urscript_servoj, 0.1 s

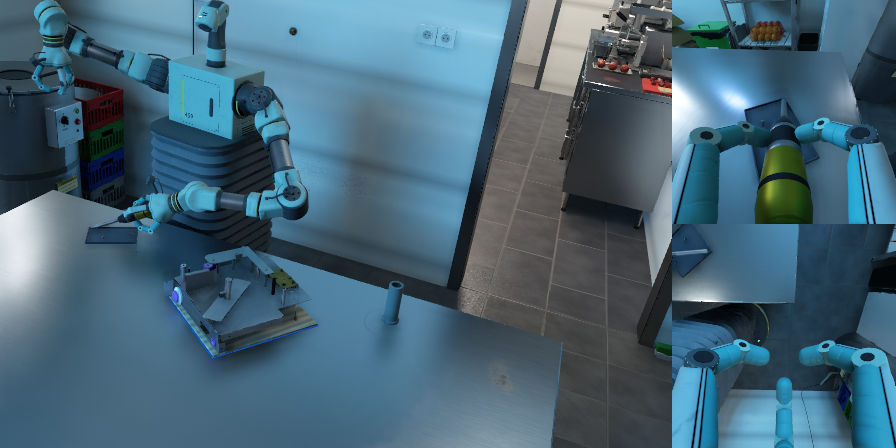R joints 122 69 -88 115 -125 148 -79, 356 -370 348, -1 0 -100, -34 -94 0, 36, tips 0 -26 133, 23 13 133, -22 13 133. L joints 43 47 -71 119 -130 30 -74, 445 22 70, 33 -83 -44, -76 -52 40, 28, tips 0 22 133, 17 -14 131, -22 -7 131. Torso joints 320. Base. Camera 1734 1353 1025, -80 -39 -46, -49 86 11
servoj([2.1222, 1.2129, -1.5437, 2.0100, -2.1889, 2.5847, -1.3856]) # right
rq_move(190) # right
set_thumb([0.000, -0.026, 0.133]) # right
set_index([0.023, 0.013, 0.133]) # right
set_middle([-0.022, 0.013, 0.133]) # right
servoj([0.7573, 0.8248, -1.2450, 2.0825, -2.2720, 0.5204, -1.2849]) # left
rq_move(205) # left
set_thumb([0.000, 0.022, 0.133]) # left
set_index([0.017, -0.014, 0.131]) # left
set_middle([-0.022, -0.007, 0.131]) # left
set_torso([0.320])
set_base([0.000, 0.000, 0.0000])

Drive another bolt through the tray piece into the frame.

servoj([2.1227, 1.2138, -1.5436, 2.0107, -2.1888, 2.5848, -1.3857]) # right
set_index([0.023, 0.014, 0.133]) # right
servoj([0.8218, 0.8364, -1.3273, 2.0775, -2.2595, 0.4674, -1.4506]) # left
rq_move(231) # left
set_thumb([-0.001, 0.009, 0.124]) # left
set_index([-0.004, -0.001, 0.113]) # left
set_middle([0.003, 0.003, 0.111]) # left
set_base([0.000, 0.000, 0.0004])
